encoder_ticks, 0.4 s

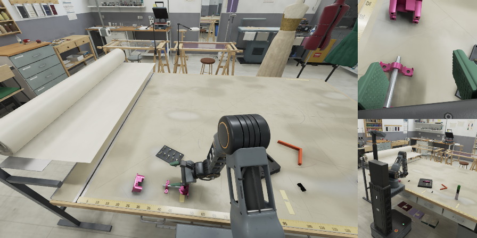R joints -11 40 129 95 64 -11, 383 231 842, 0 91 -42, 92 16 35, 84. Torso joints 465. Base. Camera 25 174 1502, 76 7 -64, 9 -100 0
1928,2508,3513,3132,2777,1927,84,465,0,0,2048

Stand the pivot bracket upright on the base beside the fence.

1815,2542,3509,3253,2792,2086,84,465,0,0,2048
